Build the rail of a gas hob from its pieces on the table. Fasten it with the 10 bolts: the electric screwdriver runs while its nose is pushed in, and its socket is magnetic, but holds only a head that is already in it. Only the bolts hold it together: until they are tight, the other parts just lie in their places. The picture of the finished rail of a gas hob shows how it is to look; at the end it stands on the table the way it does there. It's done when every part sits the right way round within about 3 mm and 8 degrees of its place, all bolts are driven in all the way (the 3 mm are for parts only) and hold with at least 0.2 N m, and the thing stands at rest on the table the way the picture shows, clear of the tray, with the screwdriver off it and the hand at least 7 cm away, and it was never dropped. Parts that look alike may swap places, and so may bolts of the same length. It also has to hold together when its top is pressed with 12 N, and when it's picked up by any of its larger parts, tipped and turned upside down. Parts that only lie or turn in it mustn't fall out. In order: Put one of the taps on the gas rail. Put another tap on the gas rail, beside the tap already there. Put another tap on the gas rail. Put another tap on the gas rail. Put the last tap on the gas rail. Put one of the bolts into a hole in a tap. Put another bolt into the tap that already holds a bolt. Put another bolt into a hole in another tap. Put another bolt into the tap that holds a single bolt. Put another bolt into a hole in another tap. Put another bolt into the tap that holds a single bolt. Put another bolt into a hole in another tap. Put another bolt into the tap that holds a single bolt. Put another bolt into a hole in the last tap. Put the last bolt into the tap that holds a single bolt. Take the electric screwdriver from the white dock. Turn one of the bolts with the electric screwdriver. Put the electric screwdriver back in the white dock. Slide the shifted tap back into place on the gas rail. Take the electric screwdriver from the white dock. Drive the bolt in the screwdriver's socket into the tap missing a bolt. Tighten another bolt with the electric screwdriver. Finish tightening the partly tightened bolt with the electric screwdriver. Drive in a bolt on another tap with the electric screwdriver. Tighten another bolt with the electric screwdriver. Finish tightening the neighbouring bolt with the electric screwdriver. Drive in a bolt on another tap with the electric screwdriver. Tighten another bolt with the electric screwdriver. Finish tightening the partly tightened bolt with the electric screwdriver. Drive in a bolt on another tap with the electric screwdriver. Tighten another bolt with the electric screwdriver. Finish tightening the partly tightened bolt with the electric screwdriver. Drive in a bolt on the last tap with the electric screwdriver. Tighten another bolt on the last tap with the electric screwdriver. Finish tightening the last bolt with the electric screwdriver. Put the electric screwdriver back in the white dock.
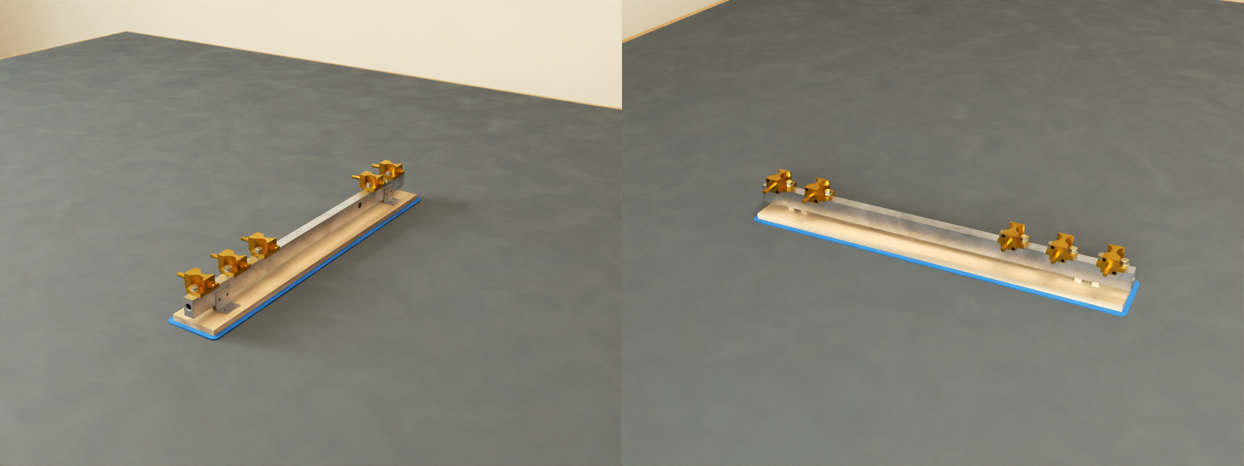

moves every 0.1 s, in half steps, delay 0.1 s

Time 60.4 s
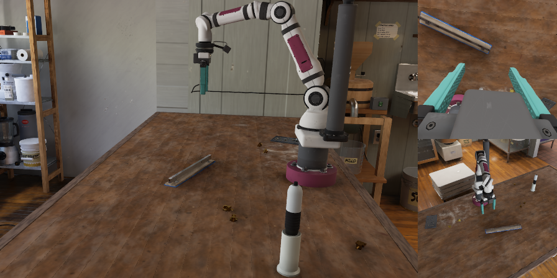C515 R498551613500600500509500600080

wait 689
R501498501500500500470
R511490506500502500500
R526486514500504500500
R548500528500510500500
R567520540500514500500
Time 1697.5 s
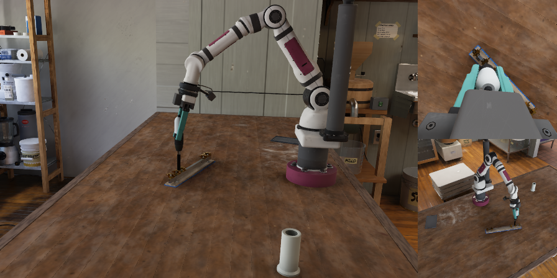C515 R477582559477597492471501596030

hold
hold
hold
hold
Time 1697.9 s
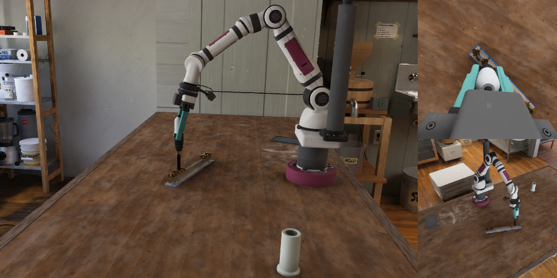C515 R477582559477597492471501596030

hold
hold
R501506499
hold
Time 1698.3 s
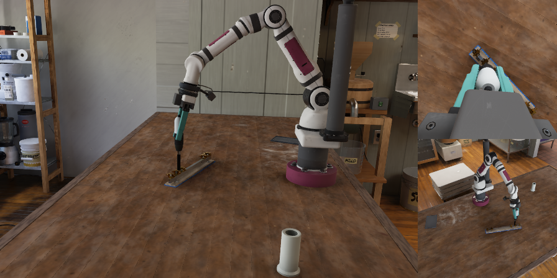C515 R477582559477597492471501596030

R501506499
hold
R501506499
hold
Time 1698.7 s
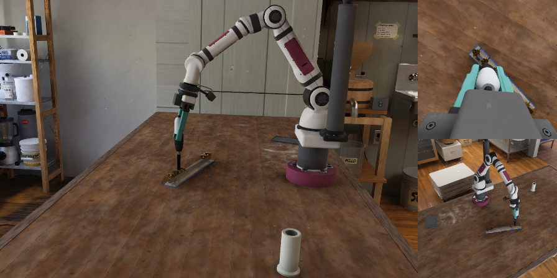C515 R477582559477597492471501596030

R501506499
hold
R501508499
hold
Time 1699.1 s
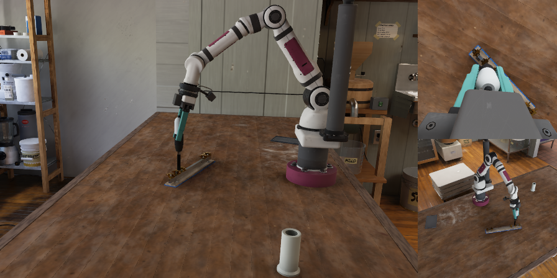C515 R477582559477597492471501596030

R501506499
hold
hold
hold
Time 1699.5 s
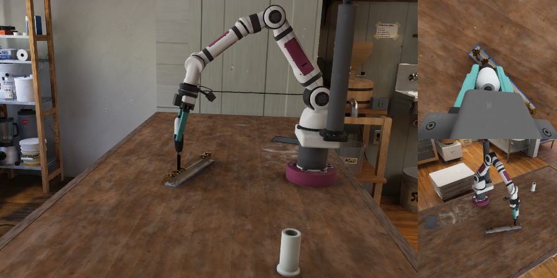C515 R477583559477597492471501596030

hold
hold
hold
hold
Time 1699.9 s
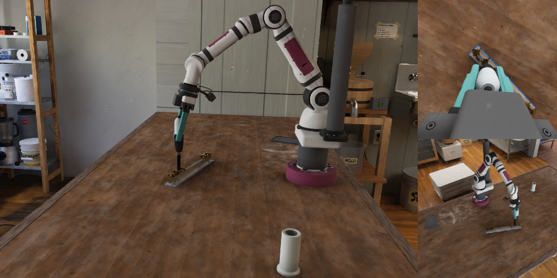C515 R477583559477597492471501596030

hold
hold
hold
hold
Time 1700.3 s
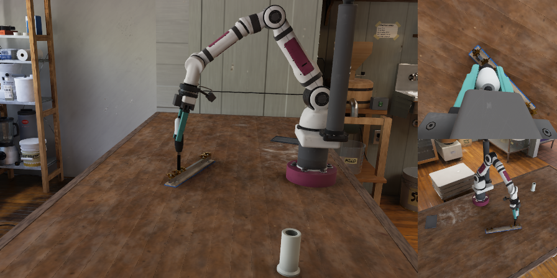C515 R477583559477597492471501596030

hold
hold
R500506500
hold
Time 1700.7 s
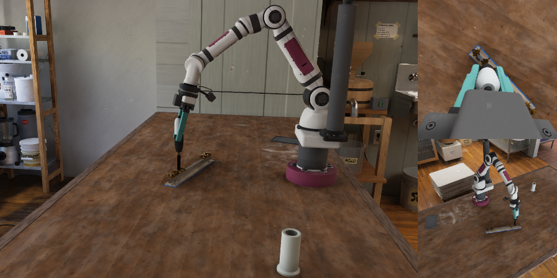C515 R477583559477597492471501596030

R501506499
R501506499
hold
hold
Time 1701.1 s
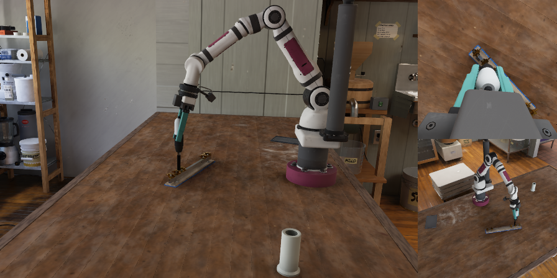C515 R477583559477597492471501596030

hold
hold
hold
hold
